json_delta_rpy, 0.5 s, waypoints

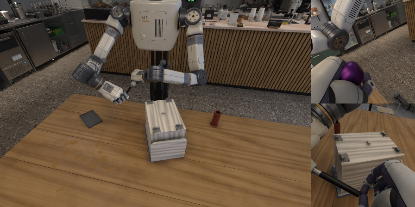R 514 -77 236, -42 12 -90, 28 96 0, 0, tips 17 41 106, 20 53 108, 6 45 63, -10 43 56, -22 41 51. L 329 -44 237, -44 -22 -87, 25 90 -35, 0, tips 37 -65 102, 20 -35 71, 6 -34 70, -9 -32 64, -22 -31 61. Base. Camera 1103 223 712, -77 -16 -62, -21 98 0

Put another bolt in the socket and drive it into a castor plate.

{"right": {"position": {"x": -7.4, "y": 2.0, "z": 0.4}, "rotation": {"roll": 0.1, "pitch": 0.0, "yaw": 0.2}, "grip": 0.01, "thumb": {"thumb_x": 2.1, "thumb_y": 12.8, "thumb_z": -9.1}, "index": {"index_x": 1.7, "index_y": -10.5, "index_z": -6.9}, "middle": {"middle_x": 0.0, "middle_y": 0.1, "middle_z": 0.2}, "ring": {"ring_x": -0.1, "ring_y": 0.2, "ring_z": -0.2}, "little": {"little_x": 0.5, "little_y": 0.0, "little_z": 0.7}}, "left": {"position": {"x": 1.2, "y": -0.1, "z": 0.6}, "rotation": {"roll": 0.1, "pitch": 0.1, "yaw": 0.3}, "thumb": {"thumb_x": -2.4, "thumb_y": -4.9, "thumb_z": -2.8}, "index": {"index_x": 1.0, "index_y": -7.0, "index_z": -18.0}, "middle": {"middle_x": 1.6, "middle_y": -11.0, "middle_z": -14.0}, "ring": {"ring_x": -1.4, "ring_y": -9.8, "ring_z": -7.6}, "little": {"little_x": -0.1, "little_y": -9.0, "little_z": -11.1}}}
